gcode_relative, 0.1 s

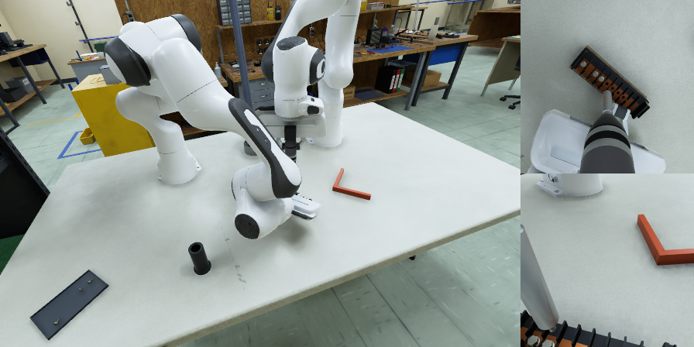R 444 12 824, -58 73 -37, 79 62 -1, 0. L 401 12 991, 0 0 -100, 43 90 0, 35. Camera 993 -254 1360, -78 21 -59, 31 95 -7

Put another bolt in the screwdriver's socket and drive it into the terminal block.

T2 G91 G1 X0.0 Y0.0 Z0.0 A0.0 B0.0 C0.0 S0.4
